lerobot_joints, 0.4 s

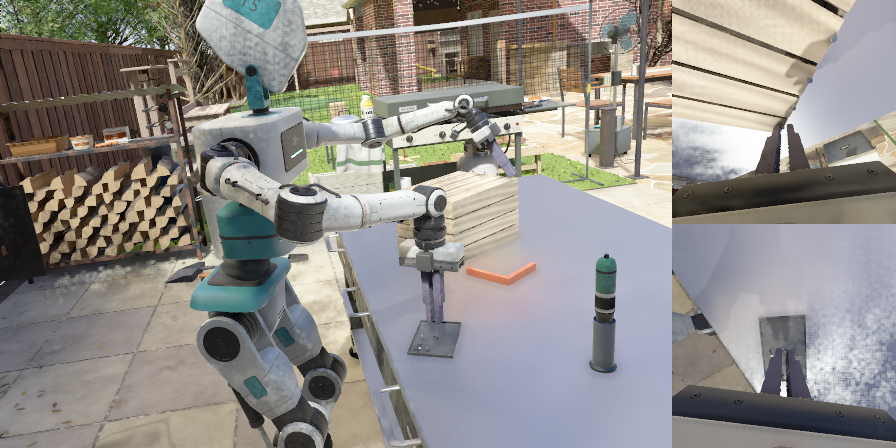R joints 78 46 -91 95 -99 82 -20, 478 -235 814, 0 0 -100, 94 -33 0, 8. L joints 75 46 -52 52 -109 73 168, 699 439 966, 51 -11 -85, 21 98 0, 12. Torso joints 342. Base. Camera 546 -1351 1380, -22 93 -29, 97 20 -11
{"right_j1.pos": 78.3, "right_j2.pos": 45.9, "right_j3.pos": -91.0, "right_j4.pos": 95.5, "right_j5.pos": -98.9, "right_j6.pos": 81.6, "right_j7.pos": -20.2, "right_grip.pos": 6, "left_j1.pos": 75.1, "left_j2.pos": 45.5, "left_j3.pos": -52.1, "left_j4.pos": 52.4, "left_j5.pos": -108.8, "left_j6.pos": 73.2, "left_j7.pos": 167.9, "left_grip.pos": 9, "t1.pos": 341.9, "forward.pos": 0.0, "left.pos": 0.0, "turn_left.pos": 0.0}

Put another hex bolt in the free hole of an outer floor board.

{"right_j1.pos": 77.5, "right_j2.pos": 46.0, "right_j3.pos": -89.1, "right_j4.pos": 96.2, "right_j5.pos": -99.4, "right_j6.pos": 82.9, "right_j7.pos": 8.0, "right_grip.pos": 7, "left_j1.pos": 75.0, "left_j2.pos": 45.2, "left_j3.pos": -52.3, "left_j4.pos": 51.8, "left_j5.pos": -108.9, "left_j6.pos": 73.0, "left_j7.pos": 167.6, "left_grip.pos": 9, "t1.pos": 341.6, "forward.pos": 0.0, "left.pos": 0.0, "turn_left.pos": 0.0}
